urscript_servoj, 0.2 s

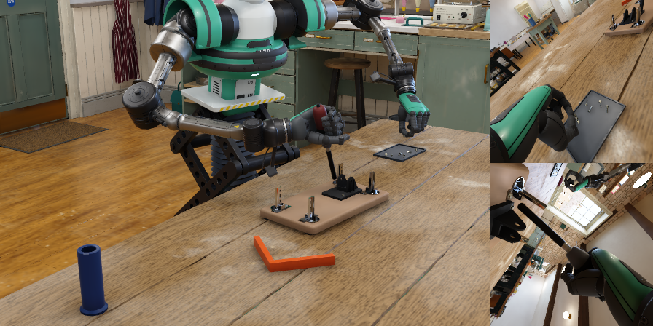R joints 36 50 -38 90 -20 35 -6, 620 -154 184, 93 36 1, -35 92 18, 0, tips 35 64 103, 20 37 69, 5 35 69, -9 31 66, -21 29 65. L joints 46 93 -67 121 70 -20 21, 431 307 47, 4 -17 -98, -95 31 -9, 0, tips 18 -40 106, 20 -53 108, 7 -44 67, -10 -42 60, -22 -41 54. Torso joints 226. Base. Camera 1634 -1264 594, -75 59 -31, 62 78 -1
servoj([0.6266, 0.8660, -0.6637, 1.5749, -0.3408, 0.6083, -0.1121]) # right
rq_move(255) # right
set_thumb([0.035, 0.064, 0.103]) # right
set_index([0.020, 0.037, 0.069]) # right
set_middle([0.005, 0.035, 0.069]) # right
set_ring([-0.009, 0.031, 0.066]) # right
set_little([-0.021, 0.029, 0.065]) # right
servoj([0.7964, 1.6262, -1.1705, 2.1076, 1.2209, -0.3572, 0.3712]) # left
rq_move(255) # left
set_thumb([0.018, -0.040, 0.106]) # left
set_index([0.020, -0.053, 0.108]) # left
set_middle([0.007, -0.044, 0.067]) # left
set_ring([-0.010, -0.042, 0.060]) # left
set_little([-0.022, -0.041, 0.054]) # left
set_torso([0.226])
set_base([0.000, 0.000, 0.0000])

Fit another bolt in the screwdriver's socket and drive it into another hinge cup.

servoj([0.6296, 0.8708, -0.6675, 1.5792, -0.3418, 0.6038, -0.1041]) # right
set_thumb([0.034, 0.065, 0.102]) # right
set_index([0.020, 0.044, 0.057]) # right
set_middle([0.005, 0.043, 0.057]) # right
set_ring([-0.010, 0.040, 0.049]) # right
set_little([-0.022, 0.039, 0.049]) # right
servoj([0.8069, 1.6043, -1.2036, 2.1569, 0.7989, -0.3228, 0.9173]) # left
set_thumb([0.018, -0.042, 0.106]) # left
set_index([0.019, -0.050, 0.107]) # left
set_little([-0.021, -0.040, 0.053]) # left
set_base([0.000, 0.000, -0.0001])
